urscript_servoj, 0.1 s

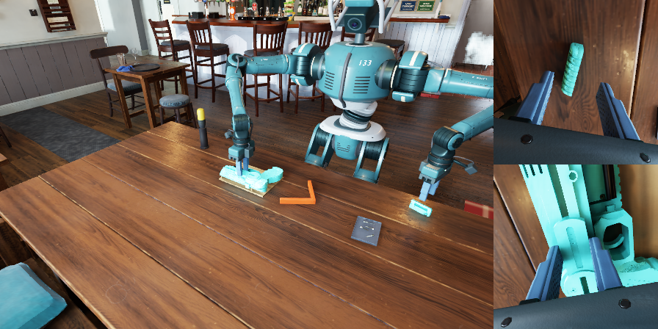R joints 97 40 -125 89 -83 60 135, 494 -245 825, 0 0 -100, -100 0 0, 31. L joints 90 94 -115 128 -106 70 -71, 283 386 843, 0 0 -100, 95 -30 0, 48. Torso joints 389. Base. Camera 1279 373 1443, -69 -52 -51, -59 80 -3
servoj([1.6893, 0.6966, -2.1809, 1.5451, -1.4474, 1.0401, 2.3581]) # right
rq_move(184) # right
servoj([1.5723, 1.6396, -2.0086, 2.2331, -1.8499, 1.2294, -1.2337]) # left
rq_move(143) # left
set_torso([0.389])
set_base([0.000, 0.000, 0.0000])

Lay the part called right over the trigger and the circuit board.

servoj([1.6899, 0.7016, -2.1842, 1.5471, -1.4567, 1.0346, 2.3620]) # right
rq_move(253) # right
servoj([1.5727, 1.6386, -2.0082, 2.2332, -1.8494, 1.2305, -1.2328]) # left
set_base([0.000, 0.000, -0.0001])
